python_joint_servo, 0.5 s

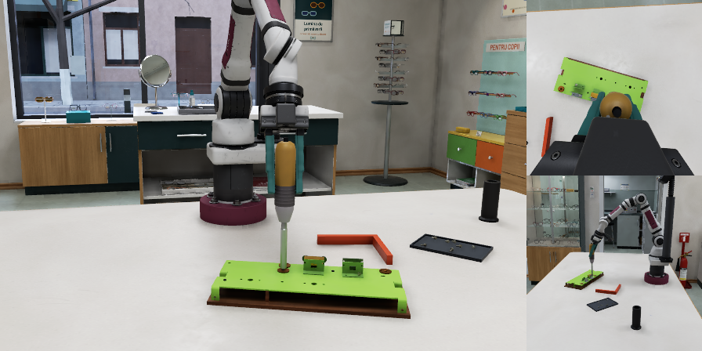R joints -4 21 108 -19 35 13, 459 8 181, 37 -7 -93, -17 -98 0, 35. Camera 1318 -231 385, -95 22 -20, 23 97 1
arm.servo_j([-0.066, 0.363, 1.890, -0.336, 0.605, 0.225])
arm.gripper.move(0.035)

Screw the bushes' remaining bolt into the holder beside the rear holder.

arm.servo_j([-0.138, 0.291, 1.830, -0.370, 0.710, 0.249])
arm.gripper.move(0.000)
